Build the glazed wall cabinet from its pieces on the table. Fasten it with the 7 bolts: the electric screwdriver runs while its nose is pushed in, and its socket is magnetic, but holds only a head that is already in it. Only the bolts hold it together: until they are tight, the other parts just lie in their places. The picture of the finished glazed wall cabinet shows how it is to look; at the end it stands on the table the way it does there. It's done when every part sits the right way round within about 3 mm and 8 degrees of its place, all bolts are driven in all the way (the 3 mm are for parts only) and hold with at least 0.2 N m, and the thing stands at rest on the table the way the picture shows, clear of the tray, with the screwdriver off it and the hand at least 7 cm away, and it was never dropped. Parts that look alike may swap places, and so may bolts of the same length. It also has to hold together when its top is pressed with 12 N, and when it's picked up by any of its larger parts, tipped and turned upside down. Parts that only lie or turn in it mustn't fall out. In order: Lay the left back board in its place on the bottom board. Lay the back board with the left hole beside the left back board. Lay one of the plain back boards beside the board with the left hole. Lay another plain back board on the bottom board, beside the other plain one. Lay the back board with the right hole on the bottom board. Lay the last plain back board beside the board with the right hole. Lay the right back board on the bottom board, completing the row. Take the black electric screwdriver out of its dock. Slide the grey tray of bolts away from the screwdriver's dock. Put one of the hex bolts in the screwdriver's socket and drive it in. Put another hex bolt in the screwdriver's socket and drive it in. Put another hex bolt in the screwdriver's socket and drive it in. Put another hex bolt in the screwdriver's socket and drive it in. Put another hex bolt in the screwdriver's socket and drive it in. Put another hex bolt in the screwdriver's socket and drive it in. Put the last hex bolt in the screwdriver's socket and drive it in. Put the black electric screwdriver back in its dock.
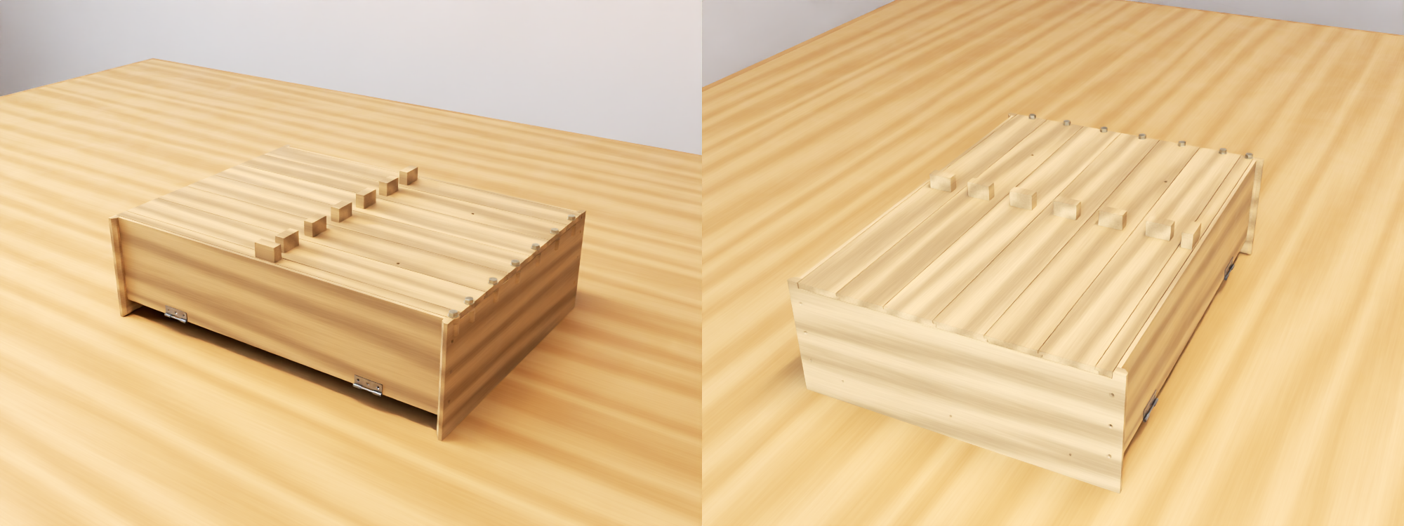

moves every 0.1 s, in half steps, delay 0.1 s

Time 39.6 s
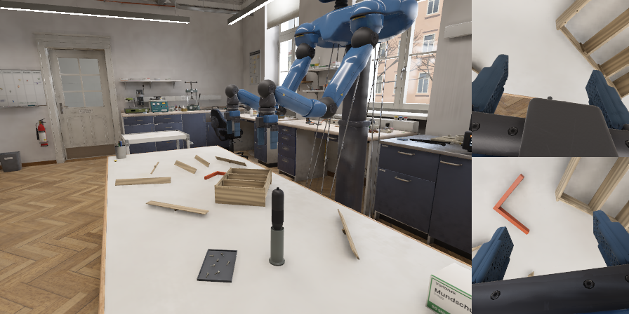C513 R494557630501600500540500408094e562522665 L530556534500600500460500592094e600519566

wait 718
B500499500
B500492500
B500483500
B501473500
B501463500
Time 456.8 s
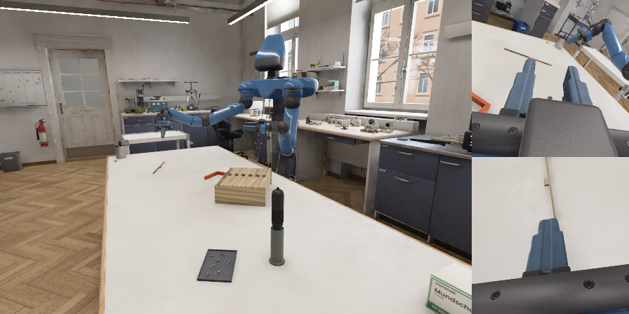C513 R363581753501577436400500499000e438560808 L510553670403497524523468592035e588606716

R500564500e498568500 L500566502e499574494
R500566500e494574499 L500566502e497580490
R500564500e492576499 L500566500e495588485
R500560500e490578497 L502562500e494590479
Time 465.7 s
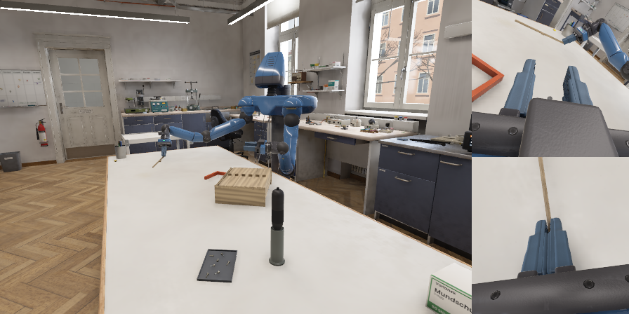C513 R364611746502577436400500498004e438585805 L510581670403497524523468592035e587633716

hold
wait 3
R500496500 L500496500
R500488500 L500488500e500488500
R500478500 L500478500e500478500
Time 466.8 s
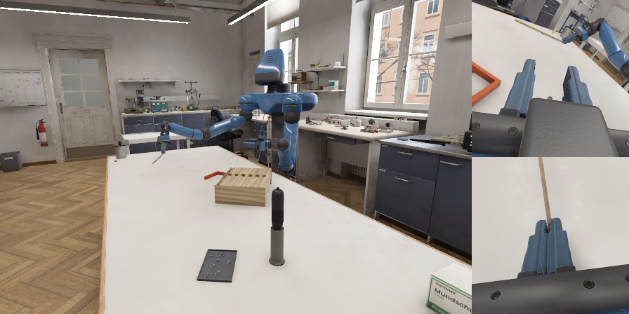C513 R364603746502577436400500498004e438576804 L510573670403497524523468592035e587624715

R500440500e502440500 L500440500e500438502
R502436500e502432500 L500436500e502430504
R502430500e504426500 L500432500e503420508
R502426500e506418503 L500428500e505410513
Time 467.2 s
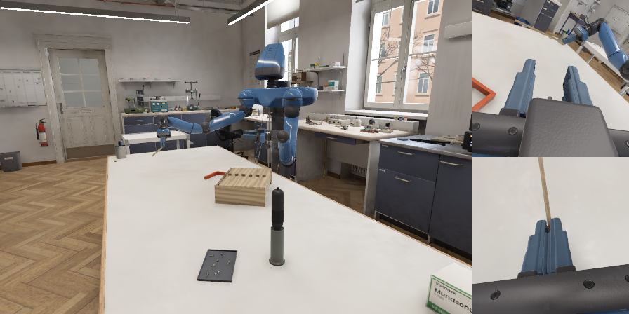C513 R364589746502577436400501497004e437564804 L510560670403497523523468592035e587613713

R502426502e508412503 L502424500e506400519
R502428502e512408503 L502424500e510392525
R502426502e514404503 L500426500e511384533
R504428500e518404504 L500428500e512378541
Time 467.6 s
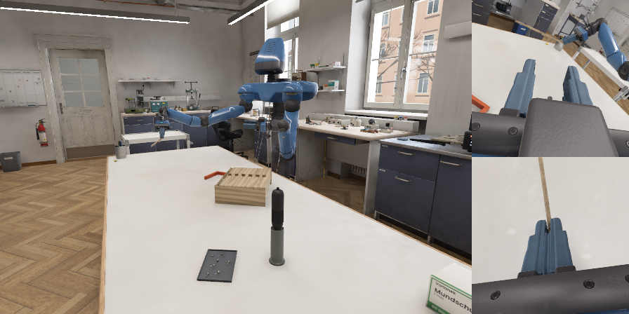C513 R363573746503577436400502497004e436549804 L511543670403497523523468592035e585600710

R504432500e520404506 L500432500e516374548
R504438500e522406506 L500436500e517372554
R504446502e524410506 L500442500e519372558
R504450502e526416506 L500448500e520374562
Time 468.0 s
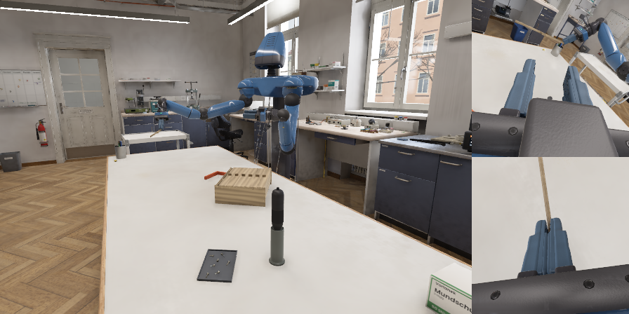C513 R363559746504577437400502496004e435536804 L510529670403497523523468592035e585589707

R504458500e526422506 L500456500e522380564
R504466500e526430506 L500464500e522388566
R506476501e526440506 L500474500e522398564
R504484502e526452506 L500484500e520410560
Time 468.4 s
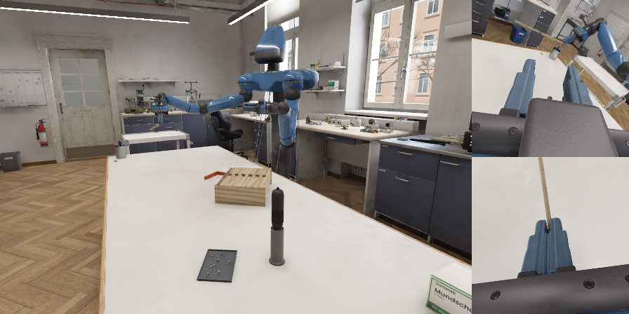C513 R363550746504577436400502497004e435528804 L510520670403497523523468592035e585580709

Re524462506 Le519426554
R504500502e520472506 Le516440546
Re516480504 Le513454535
Re512484503 Le508466523
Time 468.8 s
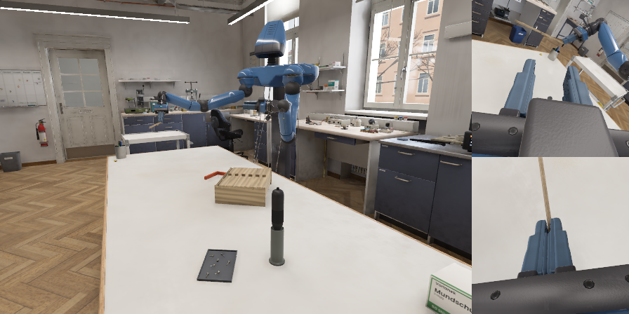C513 R364549746502577436400501497004e437524804 L510519670403497523523468592035e587573714

hold
hold
hold
L500496498 B502504496
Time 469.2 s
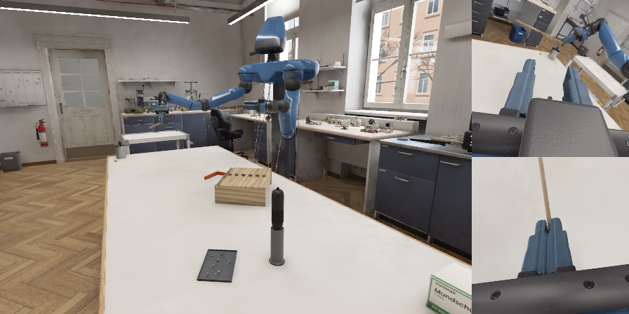C513 R364549747502577436400500498004e438523805 L510519670403497524523468592035e587571716

B506516485
B511530471
L505500492500500500500 B516542460
B520548454
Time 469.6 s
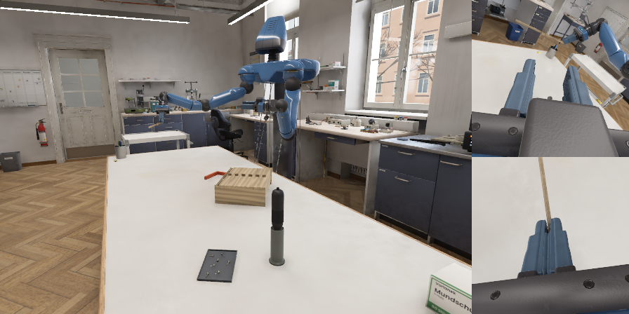C513 R364549752498576435400501504004e444523804 L506518667404497530529468590035e586571704

B520550453
B518545457
B514535465
B509521478
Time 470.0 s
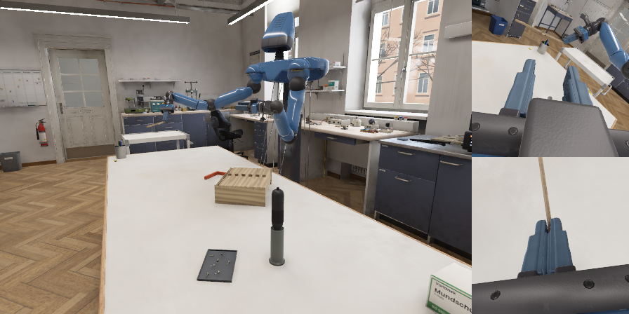C513 R369548758489577437402500517004e454523802 L498519655409497542541468585035e581571684

B503510490
B502512488
B503525475
B506540462
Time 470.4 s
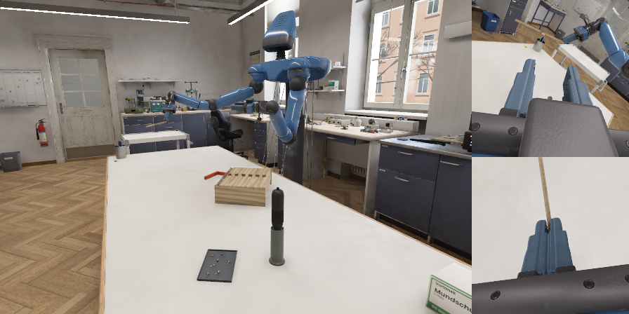C513 R370549765486576437403501522004e458523802 L494518655412498547545468584035e579571677

L507504485 B508550455
B509553452
B508549455
B506539463
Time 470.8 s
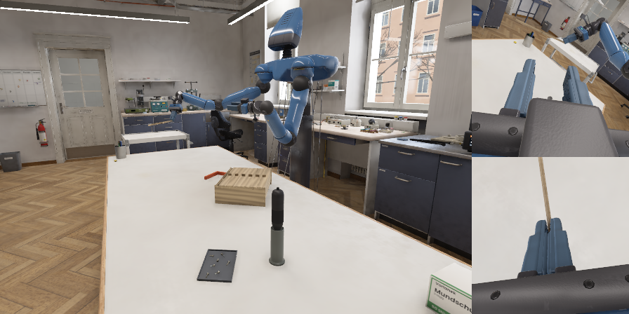C513 R381548773477577440406500535004e473523799 L489519647419497558556468576035e576571659

B504525475
B502509489
hold
hold
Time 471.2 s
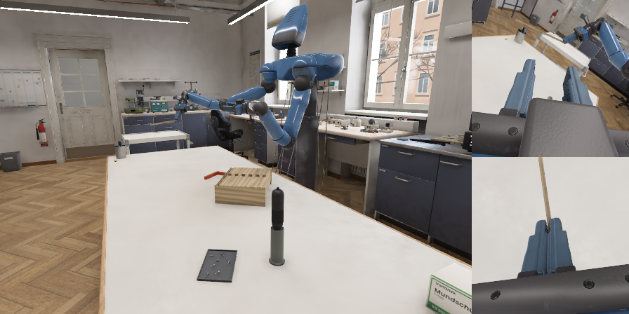C513 R385549778474577441409500541004e477523799 L485519646423497563561468573035e573571654

hold
hold
hold
hold
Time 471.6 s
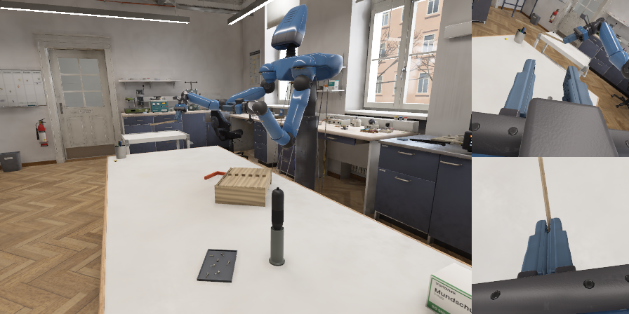C513 R385549778474577441409500541004e477523799 L485519646422497563560468573035e574571654

hold
hold
hold
hold
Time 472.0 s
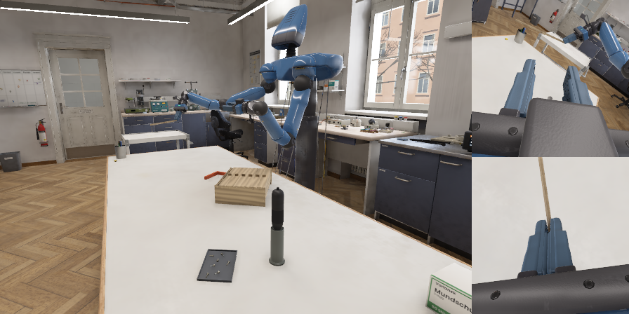C513 R385549778474577441409500541004e477523799 L485519646422497563560468573035e574571654

hold
hold
hold
hold
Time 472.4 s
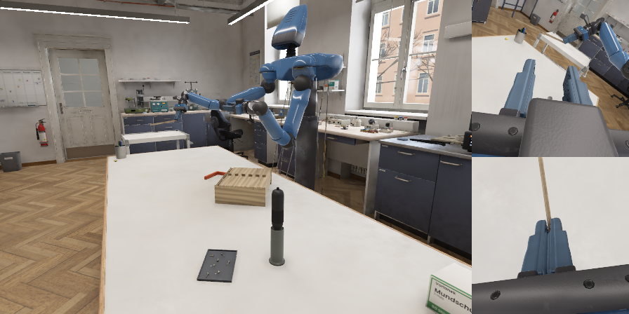C513 R385549778474577441409500541004e477523799 L485519646422497563560468573035e574571654

hold
hold
hold
hold
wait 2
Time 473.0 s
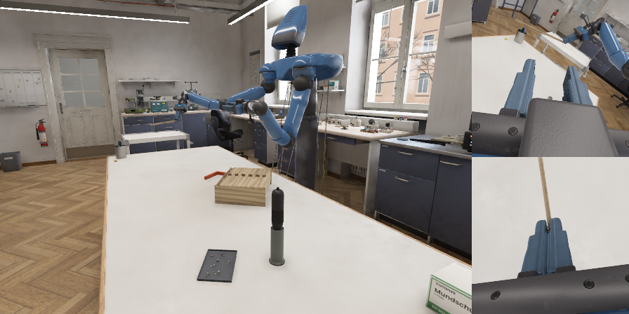C513 R385549778474577441409500541004e477523799 L485519646422497563560468573035e574571654

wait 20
R502500498 L498500502502500498500
R507502485496500504500 L487504507511502493500
R517506465491502507500 L471510513524502484500
R525510444487502513500 L452518522536504475500
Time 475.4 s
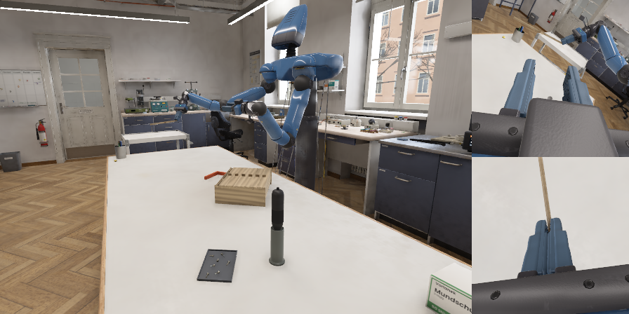C513 R387549775471574439409499542004e479529797 L481520648423496563559458569035e572571655

R533512427482502516500 L437524526547506468500
R540512417480502516500 L431524528552506465500
R542514418480504516500 L431524528554506463500
R544516416480502516500 L429522527554506463500
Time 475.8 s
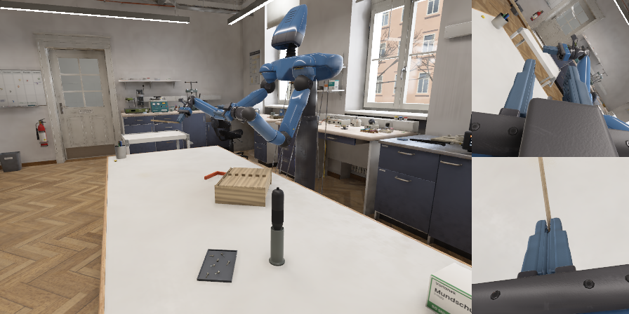C513 R395552758461562431411493545004e491548790 L467525654425492565546422543035e567569657

R544518416480502518500 L427522527554506463500
R540514417480504518500 L427524527554506463500
R540512417480504518500 L429524529554506463500
R540510417480502518500 L429522529554506461500
